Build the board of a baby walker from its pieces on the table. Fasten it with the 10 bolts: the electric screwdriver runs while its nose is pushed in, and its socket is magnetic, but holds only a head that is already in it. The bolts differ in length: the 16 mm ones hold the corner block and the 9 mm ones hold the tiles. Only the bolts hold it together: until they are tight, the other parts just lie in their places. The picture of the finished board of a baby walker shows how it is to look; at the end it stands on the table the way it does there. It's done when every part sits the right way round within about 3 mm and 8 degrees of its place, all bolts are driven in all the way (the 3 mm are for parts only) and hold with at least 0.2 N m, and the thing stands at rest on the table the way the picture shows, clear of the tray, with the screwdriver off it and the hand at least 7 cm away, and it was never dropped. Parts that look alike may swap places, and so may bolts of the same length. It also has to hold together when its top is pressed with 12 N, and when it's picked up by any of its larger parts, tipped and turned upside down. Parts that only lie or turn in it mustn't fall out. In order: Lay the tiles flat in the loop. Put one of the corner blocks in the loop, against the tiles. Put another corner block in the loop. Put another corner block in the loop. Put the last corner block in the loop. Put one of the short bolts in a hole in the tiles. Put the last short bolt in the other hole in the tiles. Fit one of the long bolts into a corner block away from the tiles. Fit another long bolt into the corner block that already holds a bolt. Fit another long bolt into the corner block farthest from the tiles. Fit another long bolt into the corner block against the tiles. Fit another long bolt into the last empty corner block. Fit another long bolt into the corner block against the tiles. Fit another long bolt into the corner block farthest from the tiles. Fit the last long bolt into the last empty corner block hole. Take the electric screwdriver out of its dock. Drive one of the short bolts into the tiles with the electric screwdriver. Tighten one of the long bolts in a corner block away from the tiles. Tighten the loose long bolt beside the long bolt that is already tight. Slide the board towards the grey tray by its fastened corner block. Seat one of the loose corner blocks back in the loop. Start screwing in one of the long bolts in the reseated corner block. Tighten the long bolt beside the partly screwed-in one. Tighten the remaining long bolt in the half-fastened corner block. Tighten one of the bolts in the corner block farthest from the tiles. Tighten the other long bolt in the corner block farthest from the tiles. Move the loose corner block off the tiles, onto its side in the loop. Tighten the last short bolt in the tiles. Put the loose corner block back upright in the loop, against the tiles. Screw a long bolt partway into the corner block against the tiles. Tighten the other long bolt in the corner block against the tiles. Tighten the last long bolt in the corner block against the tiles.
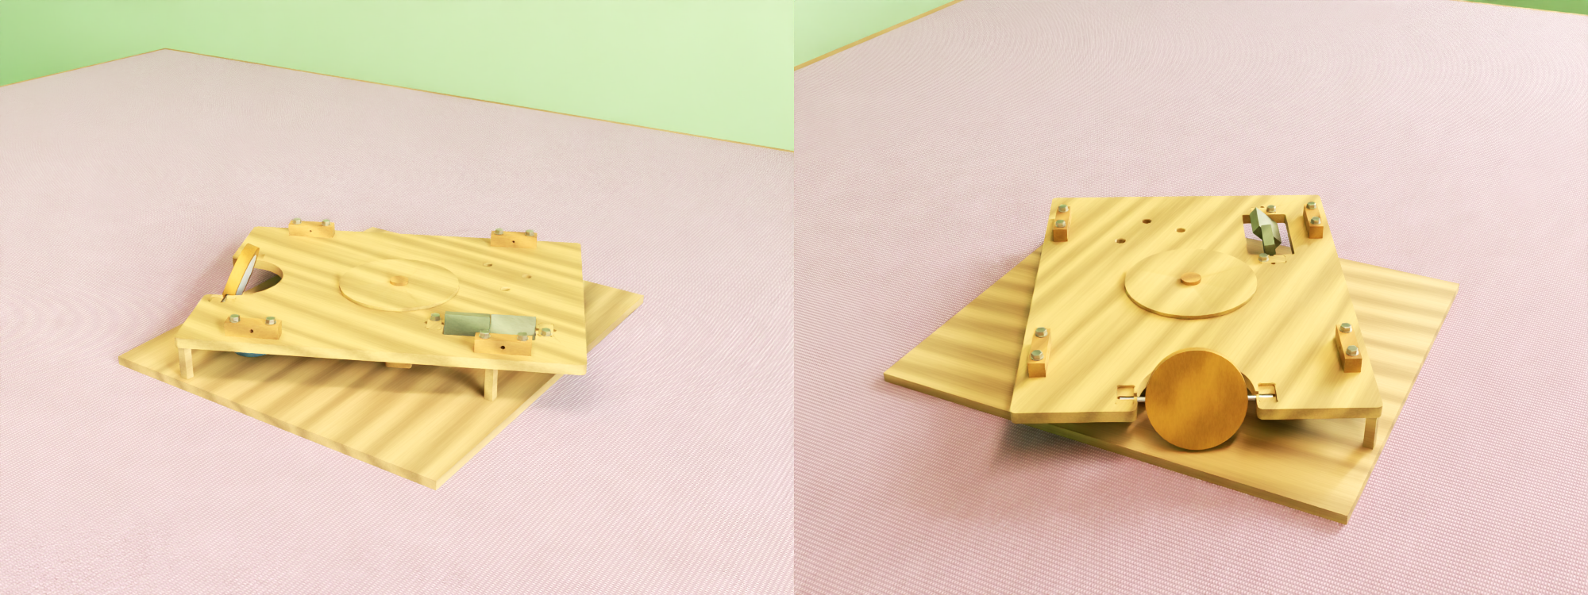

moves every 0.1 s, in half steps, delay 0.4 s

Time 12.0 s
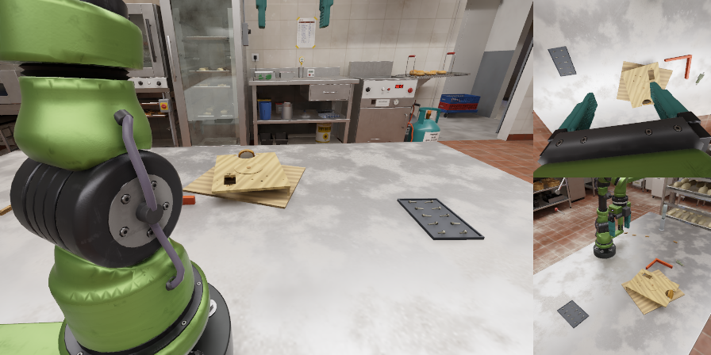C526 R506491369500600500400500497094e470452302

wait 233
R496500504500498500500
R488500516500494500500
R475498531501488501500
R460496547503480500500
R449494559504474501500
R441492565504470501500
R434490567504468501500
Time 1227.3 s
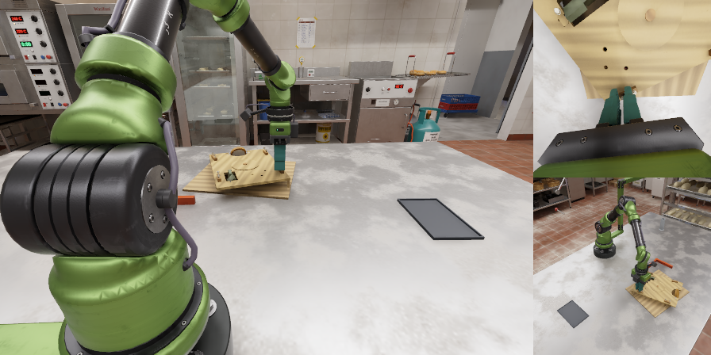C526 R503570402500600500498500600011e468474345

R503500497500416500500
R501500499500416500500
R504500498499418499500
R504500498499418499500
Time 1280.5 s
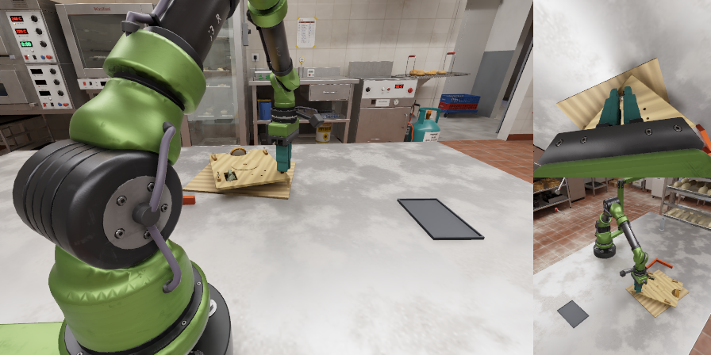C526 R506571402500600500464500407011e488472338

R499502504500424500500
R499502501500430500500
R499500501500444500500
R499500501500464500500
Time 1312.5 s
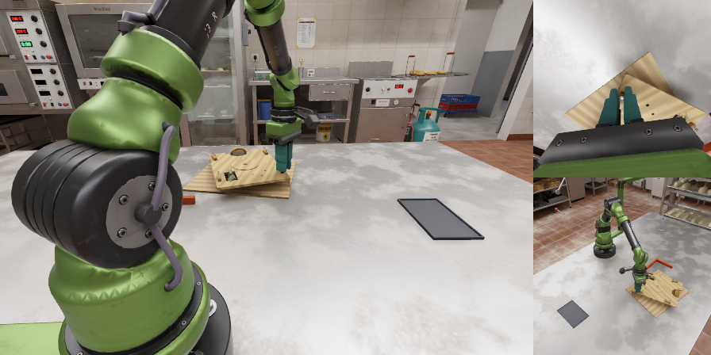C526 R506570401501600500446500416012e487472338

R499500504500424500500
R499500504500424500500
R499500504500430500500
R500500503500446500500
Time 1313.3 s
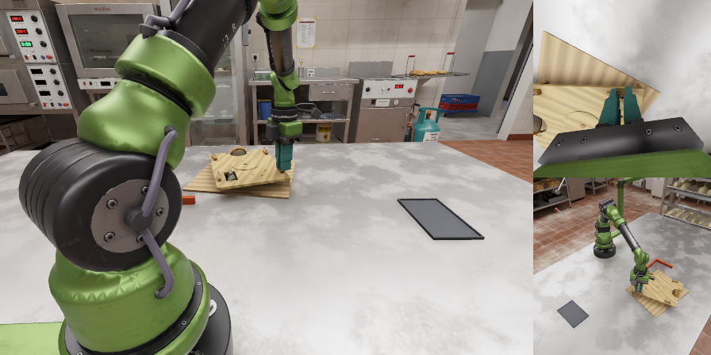C526 R506570403500600500553500415012e494475336

R500500500
hold
hold
hold
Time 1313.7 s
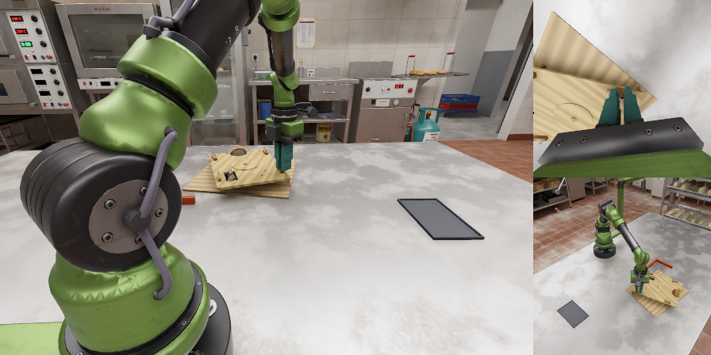C526 R506570403500600500566500425012e495475336

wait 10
R500500500500500500497
R500500500500500500508
hold
hold
R500500500500500500497
hold
hold
R500500500500500500508
hold
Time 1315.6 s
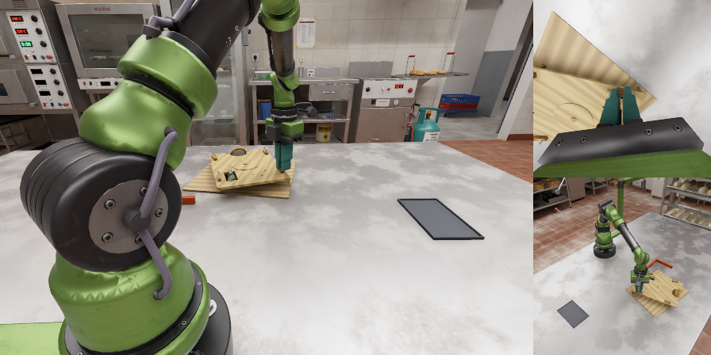C526 R506570403500600500566500425010e495475336

R500500500500500500497
hold
R501500499500512500497
R503502497500528500500
R500500500500496500500
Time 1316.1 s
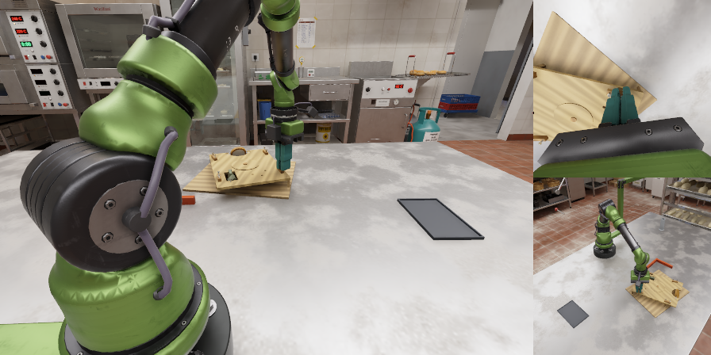C526 R506570403500600500566500425006e495475336

hold
hold
hold
hold
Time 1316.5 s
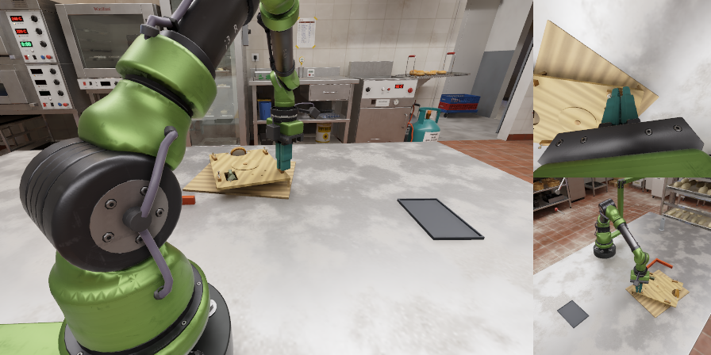C526 R506570403500600501558500418006e495475336

hold
hold
hold
R500502500
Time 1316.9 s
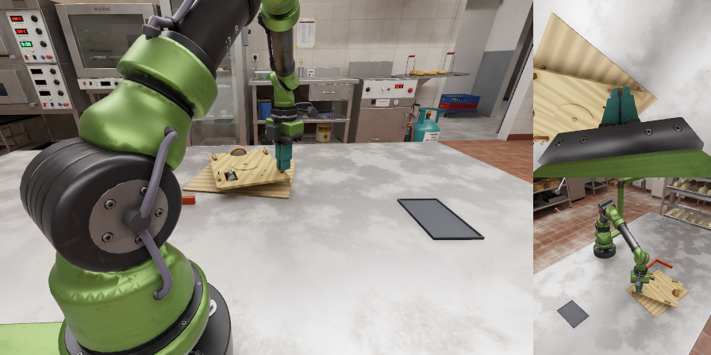C526 R506570403500600501565500424006e495475336

hold
R501502499499506499500
R501502499499520499500
R500500497500536500500
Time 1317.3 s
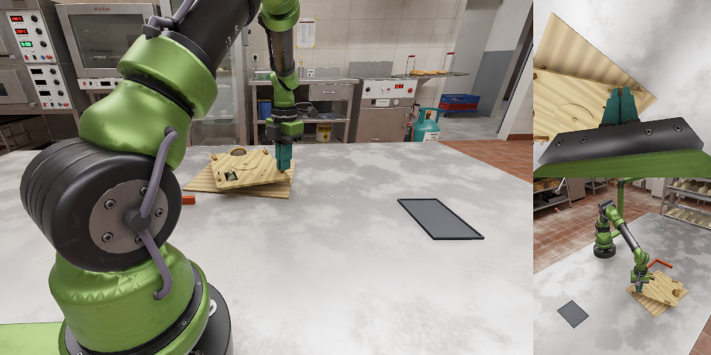C526 R506570403500600501565500424006e495475336

R501500496500556500500
R503500494500572500500
R501502493500578500500
R501502493500578500500
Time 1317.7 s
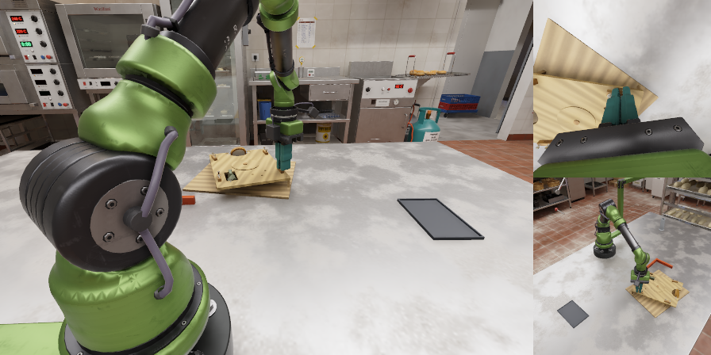C526 R506570403500600500557500418006e494475336

R500502494499578501500
R500502494497578500500
R500502494497578500500
R500500494499578499500
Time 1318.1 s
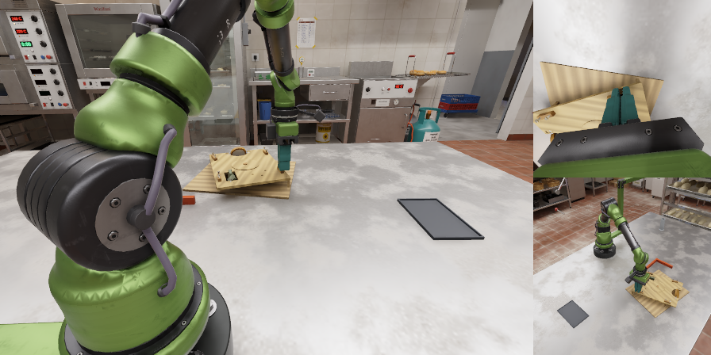C526 R506570403500600501509501400006e492473337

R500500494500578500500
R498500493500578500500
R497502494499578499500
R497502494497578500500
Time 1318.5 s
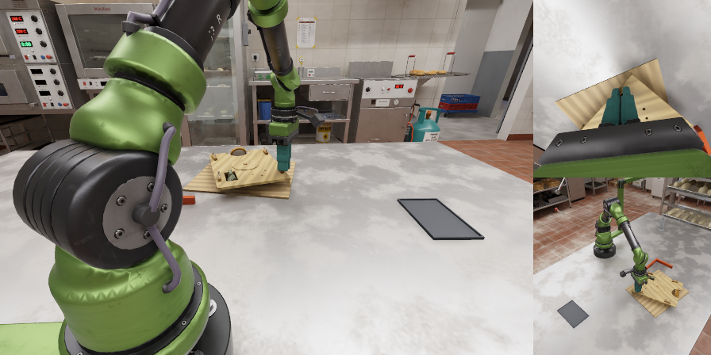C526 R506571402500600500454500411006e488473338

R497500497499578501500
R497500497500578500500
R497500497500578500500
R497500497500578500500
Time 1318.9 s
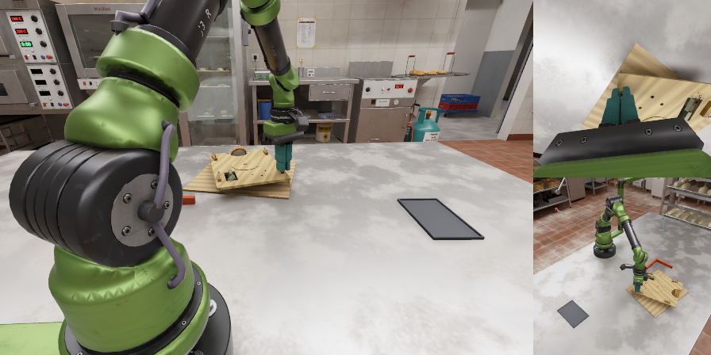C526 R505571401501600500413501450006e484472338

R496502499499578501500
R496502499497578500500
R494502500497576500500
R496502502500576500500
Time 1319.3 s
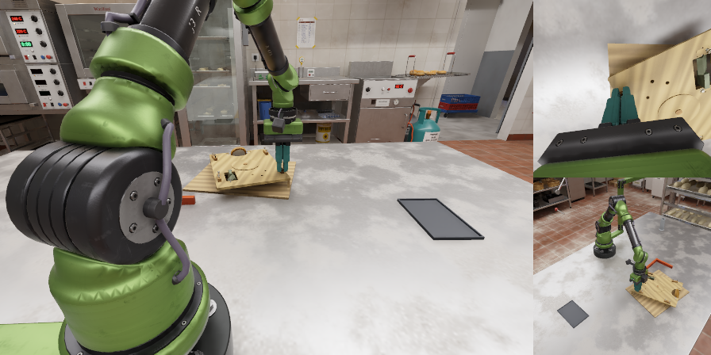C526 R505571401500600501400500506006e480471340

R496502502500578500500
R496500502500578500500
R497500503500578500500
R497502503500576500500
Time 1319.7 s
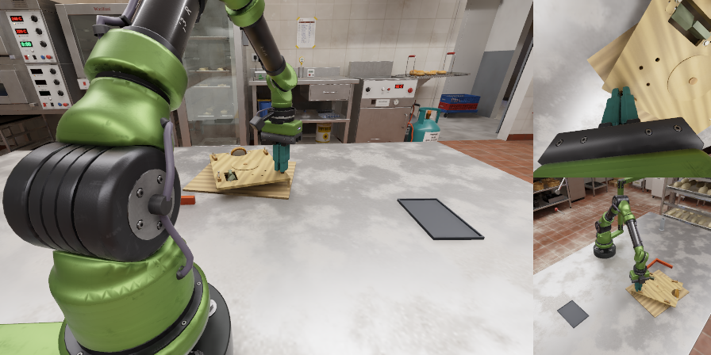C526 R504571401500600500419500558006e476472341

R499500504500576500500
R499500504501572501500
R499500504501558501500
R497500503500540500505
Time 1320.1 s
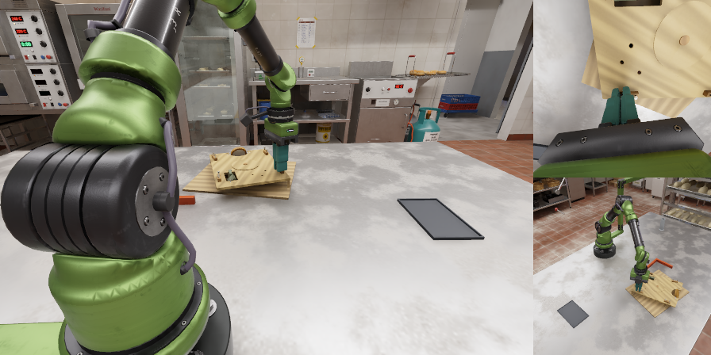C526 R504571401501600500457500590006e471472343

R497500503500520500500
hold
hold
R501500499500496500500
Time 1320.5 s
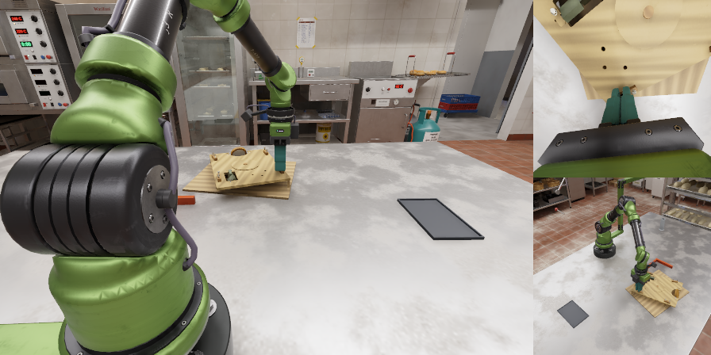C526 R503571402501600500510500599006e468474345

R501500499500482500500
R500500497500462500500
R500500497500442500500
R501498496500428500500
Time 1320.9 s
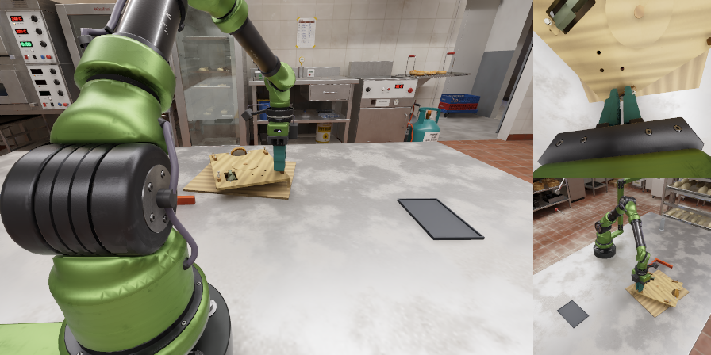C526 R503571403501600500516500599011e467474345

R503498497500424500500
R501500499500422500500
R501502499500422500500
R503502497500422500500
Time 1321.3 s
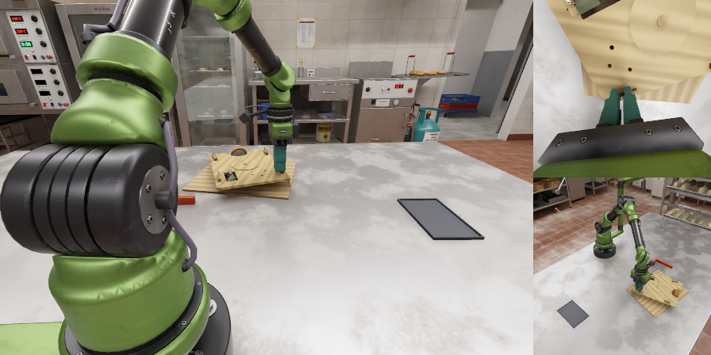C526 R503571402500600500484500599011e469473344

R504500496499422499500
R504500496499422499500
R503500497500424500500
R503500500500424500500
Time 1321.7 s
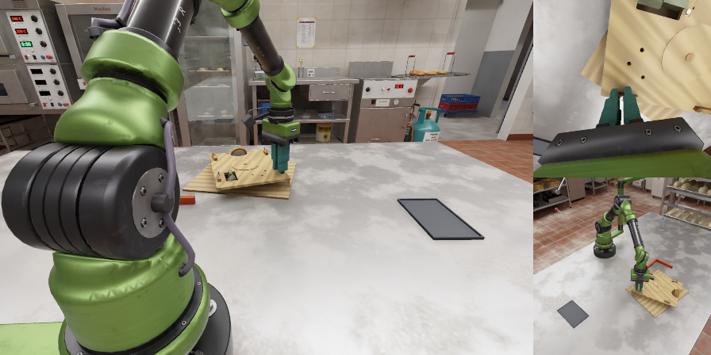C526 R504571401500600500433500574011e473472342

R504500501500422500500
R504500501499422501500
R504500501500424500500
R504498501500424500500
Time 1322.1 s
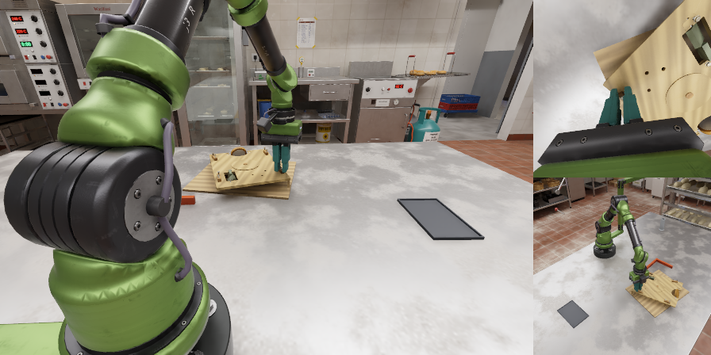C526 R504571401500600500403500526011e478471340

R504498501499422499500
R503500503499422499500
R503500503500422500500
R503500503500422500500
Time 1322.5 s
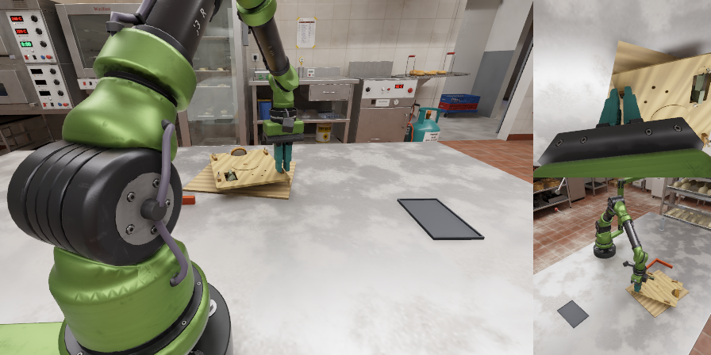C526 R505571401500600500405500469011e482472339

R501500501500422500500
R500500503500422500500
R502500504500424500500
R500500503500424500500
